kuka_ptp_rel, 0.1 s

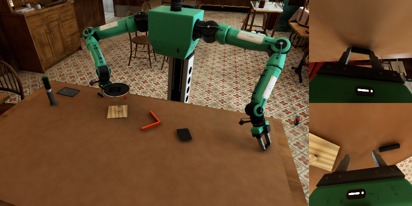R joints 63 60 -93 111 -113 71 -108, 479 -314 37, 0 -1 -100, -30 -96 1, 72. L joints 42 88 -85 94 38 -51 -70, 406 736 26, 18 53 -83, -94 33 1, 59. Torso joints 677. Base. Camera 1378 573 864, -71 -39 -59, -48 88 0

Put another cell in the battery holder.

L: PTP_REL {A1 -0.52, A2 -0.56, A3 -0.28, A4 0.62, A5 -3.78, A6 -2.36, A7 3.05}
L: GRIP(49.3)
